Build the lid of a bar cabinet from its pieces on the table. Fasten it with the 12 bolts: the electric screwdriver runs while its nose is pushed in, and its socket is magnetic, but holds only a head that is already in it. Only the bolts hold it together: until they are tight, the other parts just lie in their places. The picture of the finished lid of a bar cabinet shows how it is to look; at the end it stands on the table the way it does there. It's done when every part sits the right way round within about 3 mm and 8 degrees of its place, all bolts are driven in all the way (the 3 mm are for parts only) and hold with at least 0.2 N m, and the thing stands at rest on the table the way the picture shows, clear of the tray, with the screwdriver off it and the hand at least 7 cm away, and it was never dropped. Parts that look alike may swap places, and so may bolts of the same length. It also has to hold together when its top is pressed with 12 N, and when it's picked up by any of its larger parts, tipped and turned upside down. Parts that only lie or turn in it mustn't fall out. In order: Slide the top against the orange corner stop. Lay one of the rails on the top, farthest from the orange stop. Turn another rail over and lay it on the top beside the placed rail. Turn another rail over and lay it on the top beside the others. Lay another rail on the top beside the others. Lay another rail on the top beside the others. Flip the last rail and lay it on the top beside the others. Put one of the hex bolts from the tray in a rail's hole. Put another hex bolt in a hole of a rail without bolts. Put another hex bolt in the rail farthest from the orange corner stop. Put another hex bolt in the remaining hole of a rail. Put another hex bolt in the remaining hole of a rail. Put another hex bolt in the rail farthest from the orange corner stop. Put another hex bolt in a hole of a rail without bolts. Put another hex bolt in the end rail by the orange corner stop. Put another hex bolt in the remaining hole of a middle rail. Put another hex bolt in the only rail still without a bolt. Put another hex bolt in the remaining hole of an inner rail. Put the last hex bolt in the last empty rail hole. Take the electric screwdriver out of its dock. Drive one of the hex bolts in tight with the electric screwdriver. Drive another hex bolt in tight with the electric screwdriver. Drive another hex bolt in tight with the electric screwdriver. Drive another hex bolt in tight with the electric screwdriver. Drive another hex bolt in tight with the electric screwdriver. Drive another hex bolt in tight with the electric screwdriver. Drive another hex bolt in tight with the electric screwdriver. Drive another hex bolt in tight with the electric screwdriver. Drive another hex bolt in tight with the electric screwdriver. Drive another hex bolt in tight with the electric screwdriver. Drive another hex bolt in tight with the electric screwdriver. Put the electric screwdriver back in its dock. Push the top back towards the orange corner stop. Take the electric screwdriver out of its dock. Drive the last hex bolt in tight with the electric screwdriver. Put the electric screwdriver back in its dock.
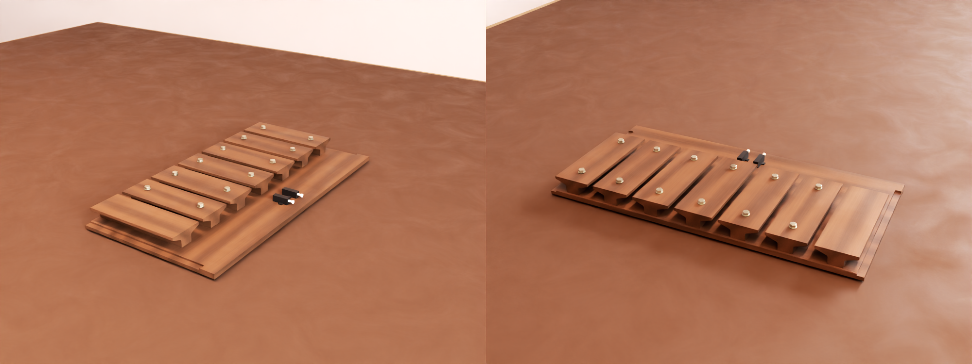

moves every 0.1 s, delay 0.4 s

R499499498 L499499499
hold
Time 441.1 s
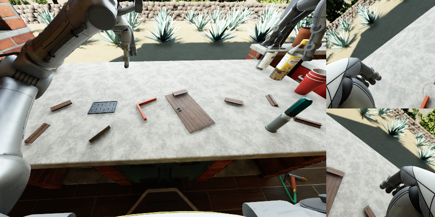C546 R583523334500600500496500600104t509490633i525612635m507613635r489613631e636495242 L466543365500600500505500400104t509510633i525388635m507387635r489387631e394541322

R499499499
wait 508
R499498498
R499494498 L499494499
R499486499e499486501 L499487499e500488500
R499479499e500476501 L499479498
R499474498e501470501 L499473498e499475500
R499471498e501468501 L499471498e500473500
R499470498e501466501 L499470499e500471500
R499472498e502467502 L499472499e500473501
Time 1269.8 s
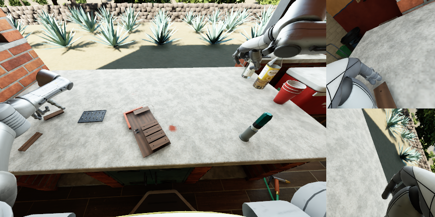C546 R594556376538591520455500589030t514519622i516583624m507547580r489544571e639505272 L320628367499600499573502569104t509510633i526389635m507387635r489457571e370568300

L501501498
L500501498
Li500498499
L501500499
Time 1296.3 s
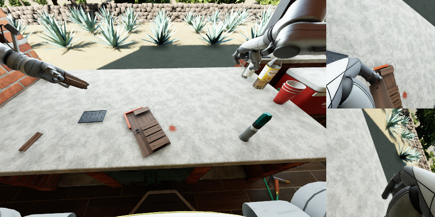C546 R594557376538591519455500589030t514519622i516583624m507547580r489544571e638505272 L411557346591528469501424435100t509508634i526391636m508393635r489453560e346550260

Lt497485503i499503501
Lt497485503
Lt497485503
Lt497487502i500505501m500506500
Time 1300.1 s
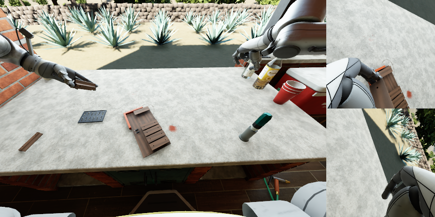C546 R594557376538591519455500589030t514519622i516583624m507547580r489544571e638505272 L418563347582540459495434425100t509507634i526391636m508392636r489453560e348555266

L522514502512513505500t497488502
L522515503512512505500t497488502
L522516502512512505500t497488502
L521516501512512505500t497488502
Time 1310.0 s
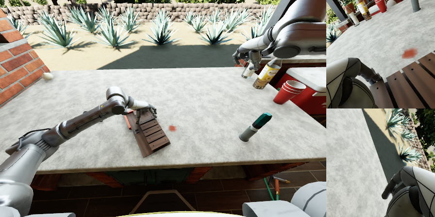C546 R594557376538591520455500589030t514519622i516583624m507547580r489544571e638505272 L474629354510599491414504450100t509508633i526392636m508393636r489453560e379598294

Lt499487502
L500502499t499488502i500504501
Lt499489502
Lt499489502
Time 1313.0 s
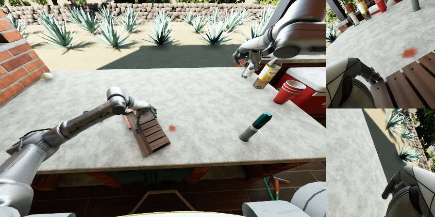C546 R594557376538591519455500589030t514519622i516583624m507547580r489544571e638505272 L474630354511599491414504450099t509508634i526393636m508393635r489453560e379598294

L496497497
L495497498
L497495498t500501500i500497499m500497500r500501503
L499491498t500502500i500496499m499497500r500501505
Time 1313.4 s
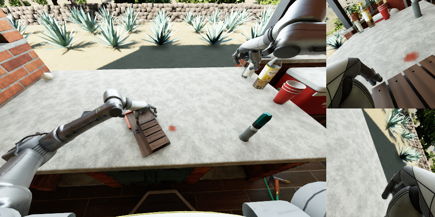C546 R594557376538591519455500589030t514519622i516583624m507547580r489544571e638505272 L474629354519598496415515450101t509509633i526393636m508390635r489454562e377600290

L499487498i500496499r500501506
L499486498i500496499r500501505
L500487499t500501500
L500491500r500501502
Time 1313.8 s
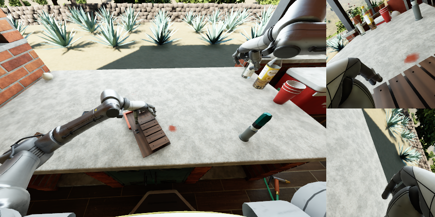C546 R594557376538591519455500589030t514519622i516583624m507547580r489544571e638505272 L473627353520598497415516450102t509509633i526392636m508388635r489455564e375600288

hold
hold
hold
hold
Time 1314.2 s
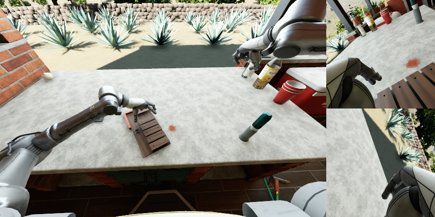C546 R594557376538591519455500589030t514519622i516583624m507547580r489544571e638505272 L473622353520598497415516450104t509510633i526389635m507387635r489456570e375597289

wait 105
Lm500501500
Li498499499m499513501
Li494499499m498546486
Li492498499m499556464
Lm501544452
Lm501518466
hold
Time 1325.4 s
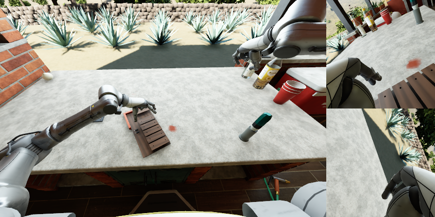C546 R594557376538591519455500589030t514519622i516583624m507547580r489544571e638505272 L473621353520598497415516450104t509510633i525389635m506391636r489457571e375597290

Li499499500m501502493
Lm501500495
hold
hold
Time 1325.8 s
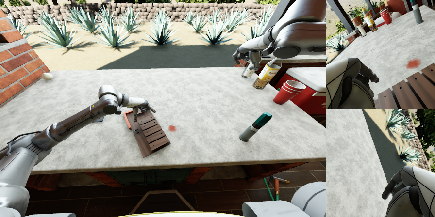C546 R594557376538591519455500589030t514519622i516583624m507547580r489544571e638505272 L473621353520598497415516450074t509510633i517389635m506452588r489457571e375597290

hold
hold
hold
hold
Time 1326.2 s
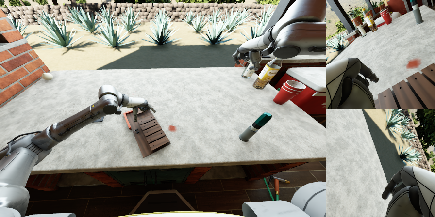C546 R594557376538591519455500589030t514519622i516583624m507547580r489544571e638505272 L473621353520598497415516450074t509510633i516388634m507453580r489457571e375597290

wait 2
L499497499
L497493499
L491491499500497499500t500498501i500502501
L483491500500493500500
L473492501499488500500t501495501i500505501
L463492501498484500500t500493502i500510503m500500499
L458493501498483500500t500484503i500518503m500500496r500500497
L456494501499482500500t500472503i501530502
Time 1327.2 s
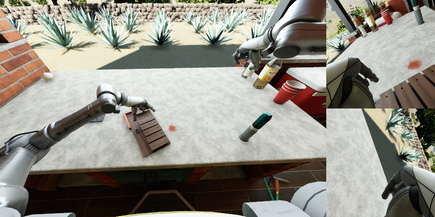C546 R594557376538591519455500589030t514519622i516583624m507547580r489544571e638505272 L471619353521598497416516449074t509510633i516388634m507453580r489457571e373596289

L457494501499482501500t499475502i501525501m500500497r500500497
L457493501498482501500t499476499i502522498m500500497r500500497e485495478
L458492501498482501500t497493499i500506499m500500497r500500497
L459493501498482501500t497491498i501507498m500500497r500500497
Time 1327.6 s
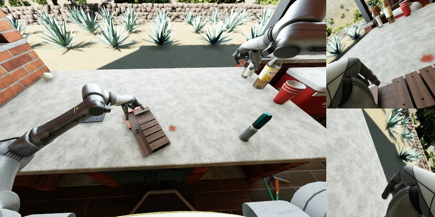C546 R594557376538591519455500589030t514519622i516583624m507547580r489544571e638505272 L459616354521598499427515434063t510503635i516397637m507452580r489457571e365593280

L458493501498482501500t496500498i500498499m500500497r500499497
L456494501499482501500t498491495i501508495m500500497r500499497
L456494500499482501500t497498496i500501497m500500497r500499497
L457494498498481501500t499488494i501510492m500500497
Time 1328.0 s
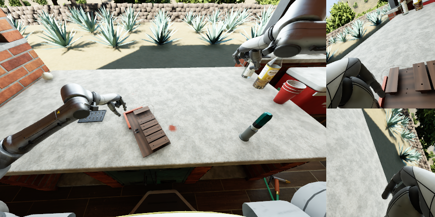C546 R594556376538591519455500589030t514519622i516583624m507547580r489544571e638505272 L438612355521598503451513414015t515472637i518430637m507452574r489457566e358590268

L458495496498481501500t497497497i500501496m500500497r500499498
L460496496499482501500t498492495i501506491m500499498r500499499
L461498495499482501500t497498498i500500494m500499500r500499500
L460499493498481501500t497507498i499491498m500501505r500501505
